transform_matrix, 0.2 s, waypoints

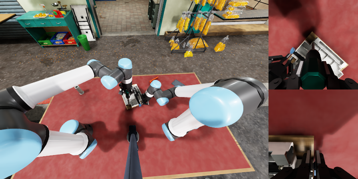R 300 -118 35, -8 30 -95, -95 -32 -2, 8. L 297 24 241, -5 2 -100, 49 87 -1, 33. Camera -89 -5 852, 56 -4 -83, -6 -100 0
right matrix: 0.307 -0.948 -0.078 0.300 -0.901 -0.316 0.298 -0.118 -0.308 -0.022 -0.951 0.035; gripper: 0.008
left matrix: -0.868 0.494 -0.049 0.297 0.494 0.869 0.016 0.024 0.051 -0.010 -0.999 0.241; gripper: 0.033

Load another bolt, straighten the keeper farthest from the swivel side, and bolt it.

right matrix: 0.301 -0.949 -0.095 0.299 -0.901 -0.316 0.297 -0.118 -0.312 -0.004 -0.950 0.030
left matrix: -0.868 0.494 -0.040 0.298 0.494 0.869 0.014 0.024 0.042 -0.007 -0.999 0.241; gripper: 0.000
